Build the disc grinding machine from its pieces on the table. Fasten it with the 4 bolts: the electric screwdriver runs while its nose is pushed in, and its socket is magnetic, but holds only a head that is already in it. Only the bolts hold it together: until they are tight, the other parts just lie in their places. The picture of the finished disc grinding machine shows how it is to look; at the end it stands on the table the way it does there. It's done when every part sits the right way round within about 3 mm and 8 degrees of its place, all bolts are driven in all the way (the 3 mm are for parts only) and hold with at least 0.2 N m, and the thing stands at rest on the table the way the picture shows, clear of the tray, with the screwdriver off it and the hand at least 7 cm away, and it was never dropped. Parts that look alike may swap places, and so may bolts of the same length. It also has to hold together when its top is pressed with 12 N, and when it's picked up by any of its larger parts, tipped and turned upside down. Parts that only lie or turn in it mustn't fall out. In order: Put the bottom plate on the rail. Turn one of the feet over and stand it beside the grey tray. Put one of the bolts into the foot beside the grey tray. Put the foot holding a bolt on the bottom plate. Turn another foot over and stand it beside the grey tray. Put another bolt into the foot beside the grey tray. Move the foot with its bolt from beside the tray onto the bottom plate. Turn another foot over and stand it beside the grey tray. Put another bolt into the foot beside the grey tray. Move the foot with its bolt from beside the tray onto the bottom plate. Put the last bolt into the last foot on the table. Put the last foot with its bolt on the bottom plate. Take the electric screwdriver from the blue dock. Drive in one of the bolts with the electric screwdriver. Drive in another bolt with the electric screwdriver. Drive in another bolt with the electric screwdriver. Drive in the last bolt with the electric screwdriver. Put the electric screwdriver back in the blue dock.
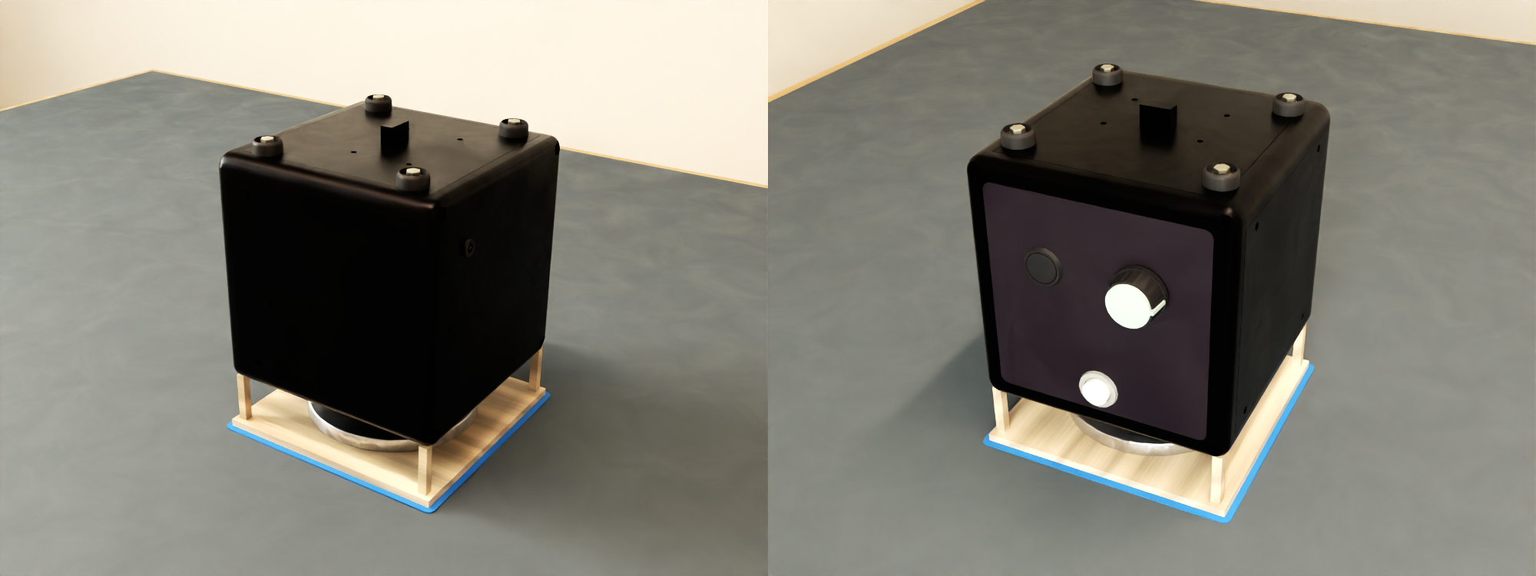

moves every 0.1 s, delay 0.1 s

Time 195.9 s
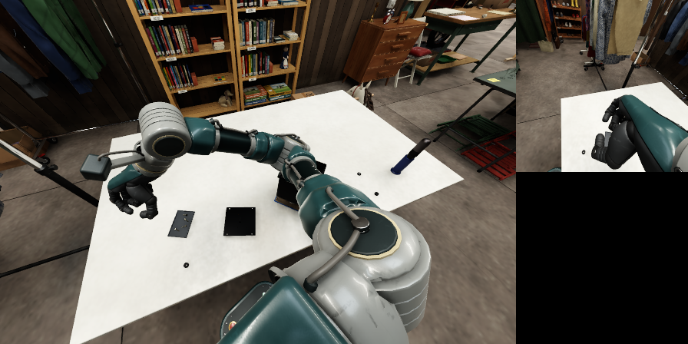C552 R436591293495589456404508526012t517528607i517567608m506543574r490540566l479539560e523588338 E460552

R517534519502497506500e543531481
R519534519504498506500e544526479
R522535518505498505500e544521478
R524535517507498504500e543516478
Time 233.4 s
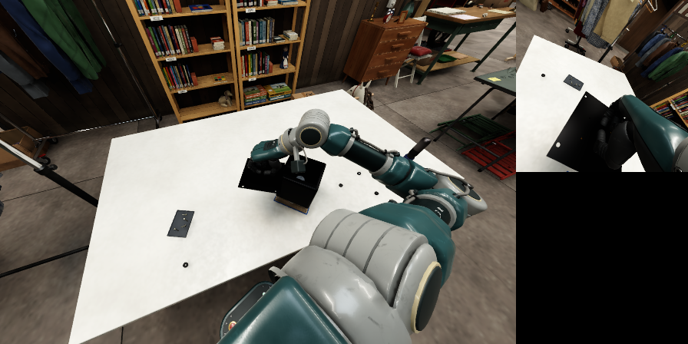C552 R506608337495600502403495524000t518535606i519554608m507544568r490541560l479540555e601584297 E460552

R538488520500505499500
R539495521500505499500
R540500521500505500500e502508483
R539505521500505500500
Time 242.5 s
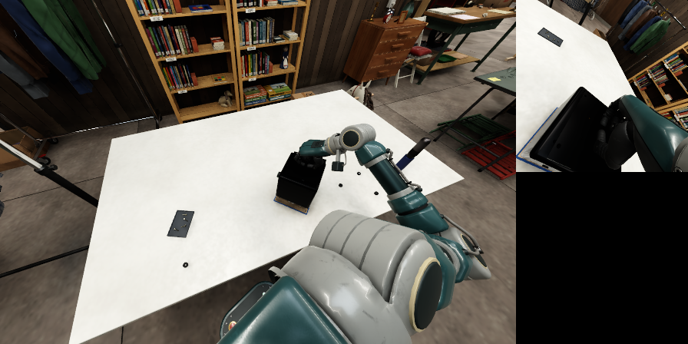C552 R547627359503599511412498547000t518535606i519554608m507544568r490541560l479540555e600599273 E460552

R499506499
R498504499
R497501498
R496500498
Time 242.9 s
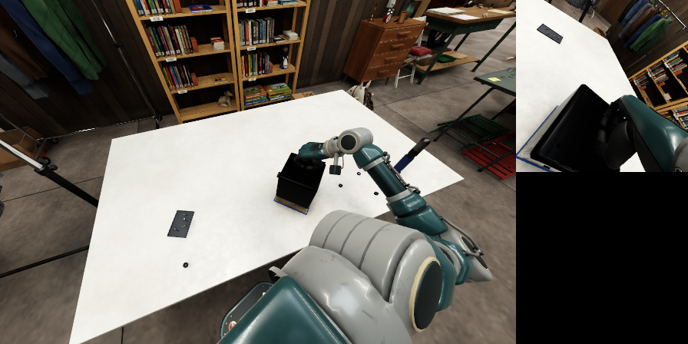C552 R547630359504599511412498548000t518535606i519554608m507544568r490541560l479540555e600600272 E460552

R496500498
R496500498500500501500i500498499
R497501499499500503500
R498502499498500505500
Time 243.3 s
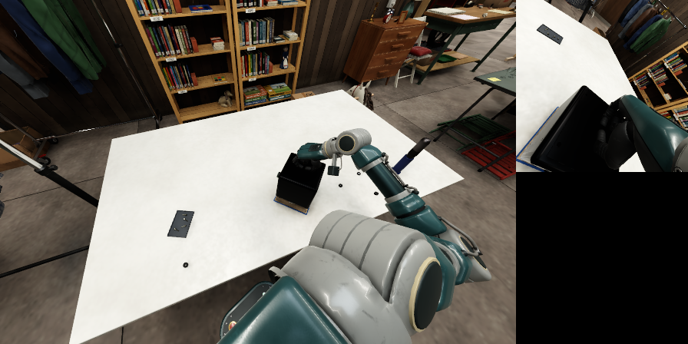C552 R545630359504599511412498548000t518535606i519554608m507544568r490541560l479540555e600600272 E460552

R498502499498499507500i500497498
R499501499498499507500
R500501500499500505500
R501501500
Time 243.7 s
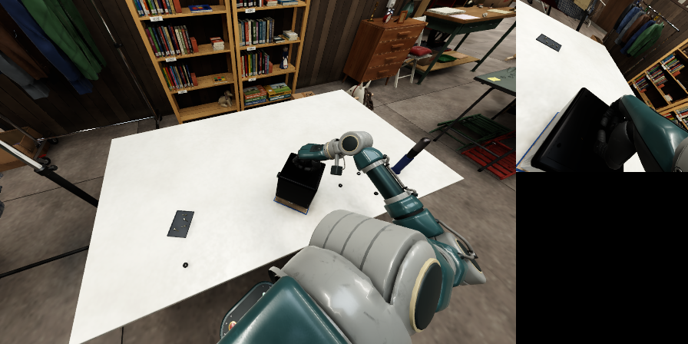C552 R545631358494599509412491547000t517535606i519554608m507543567r490541560l479540555e598602271 E460552

R502501501500500501500t500502499
R503502502t500503499i500497499
R503502502
R503501501
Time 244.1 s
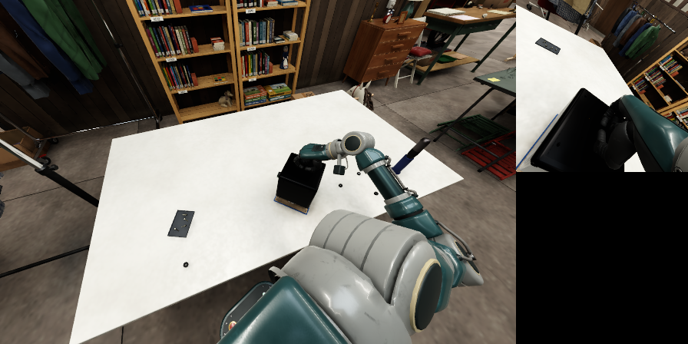C552 R546631359491599508413489547000t517535606i519554607m507544568r490541560l479540555e598602271 E460552

R502501500
hold
hold
hold
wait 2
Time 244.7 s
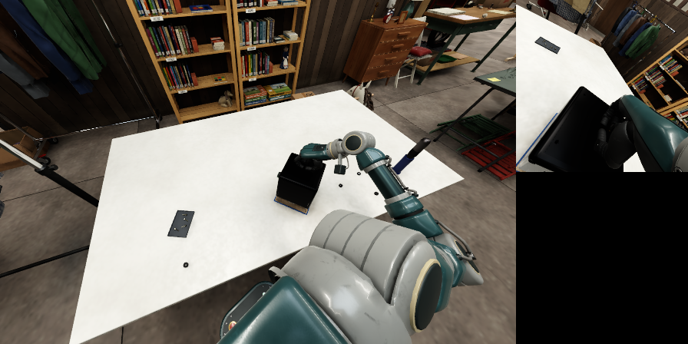C552 R546631359492599508413489547000t517536605i519554608m507544568r490541560l479540555e599602271 E460552

hold
hold
hold
hold
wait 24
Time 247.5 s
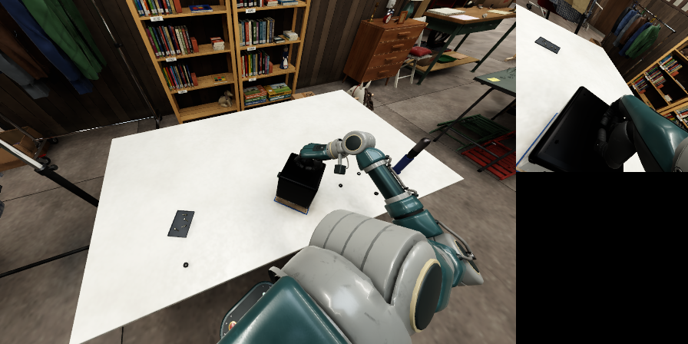C552 R546631359492599508413489547000t517536605i519554608m507544568r490541560l479540555e599602271 E460552

hold
hold
hold
hold
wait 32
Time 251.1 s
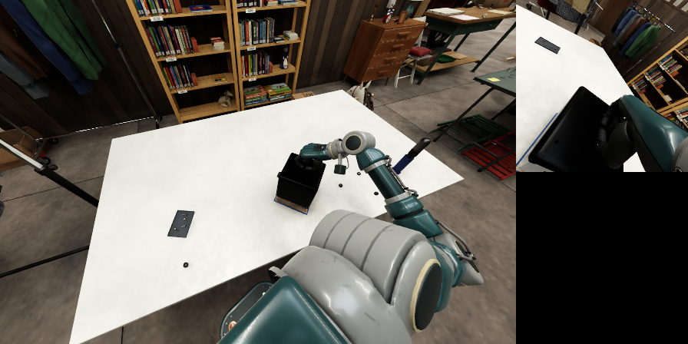C552 R546631359492599508413489547000t517536605i519554608m507544568r490541560l479540555e599602271 E460552

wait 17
Ri500498499m500500501r500500501
Rt500500501i500502499m500500502r500500502l500499501
Rt500499501i500503500m500500502r500499502l500499502
Rt500496501i499505500m500500502r500499502
Rt500495500i499505500
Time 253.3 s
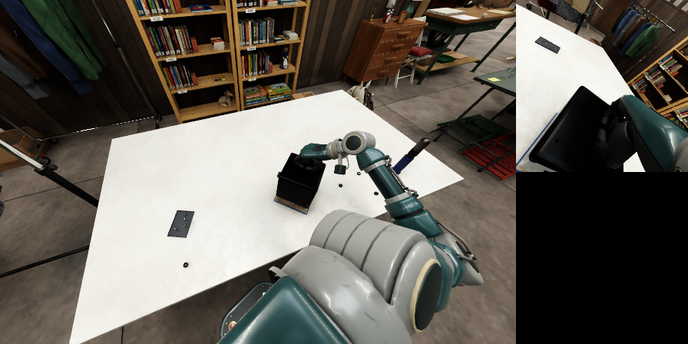C552 R546631359492599508413489548000t517536606i519556608m507544570r490541562l479540556e598602271 E460552

Rt500494502i499505500
Rt500491503i499505500m499500502r500500502l500500501
Rt500491503m499500503l500500502
Rt500491502r500500503
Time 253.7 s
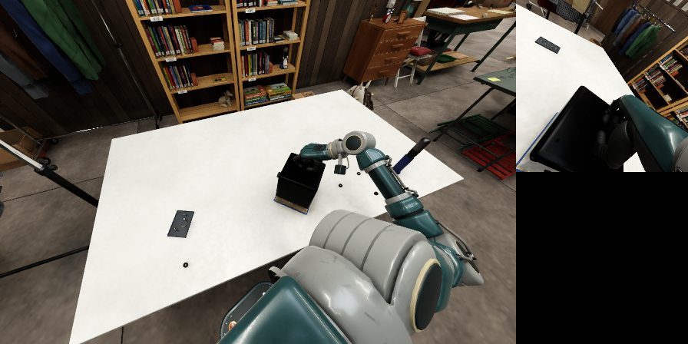C552 R546631359492599508413489548006t517532606i518562608m507544571r491540563l479539557e598602271 E460552

Rt500493500m500500502
Rl500500501
Rt500497500
R499500499
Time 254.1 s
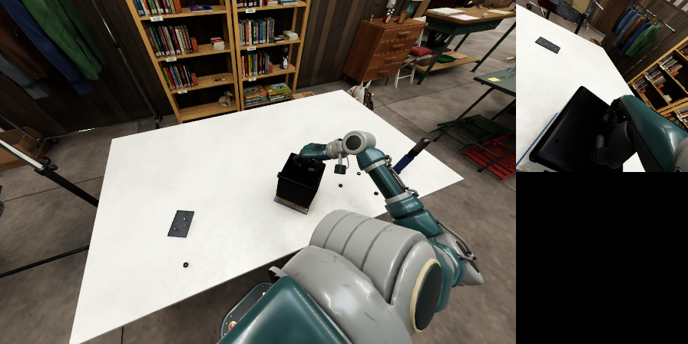C552 R546631359492599508413489547014t517525606i517564608m506544574r490540566l479539559e598602271 E460552

R498496498t500499501
R497492498t500500501
R496489497t500503500
R496489497t500505500
R497492498
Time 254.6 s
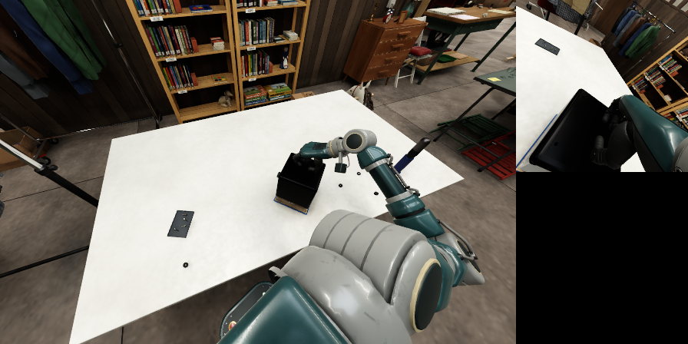C552 R546629359492599508413489548014t517525607i517564608m506544574r490540566l479539559e599602271 E460552

R499495499t500503500
R499498499
hold
R499500499
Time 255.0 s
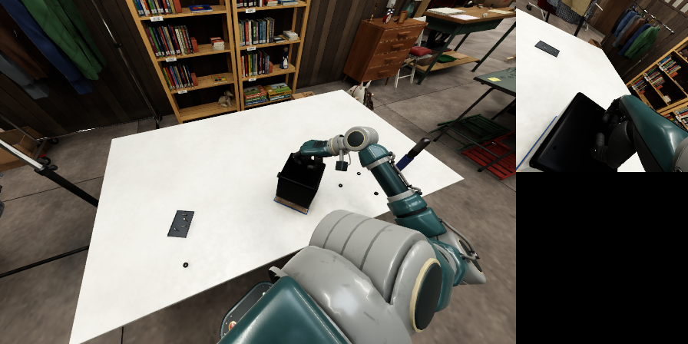C552 R545626358492599508413489547010t517529607i517564608m506544574r490540566l479539559e599601272 E460552

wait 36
E502500
E516500
E540500
E563500
E569500
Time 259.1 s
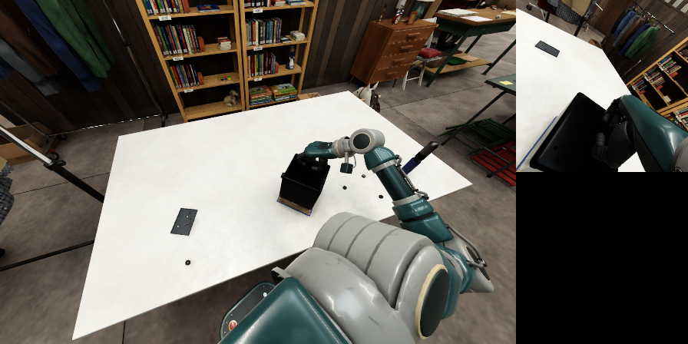C552 R552626356492599509416489552009t517529607i517564608m506544574r490540566l479539559e601601266 E463552

E552500
hold
hold
hold
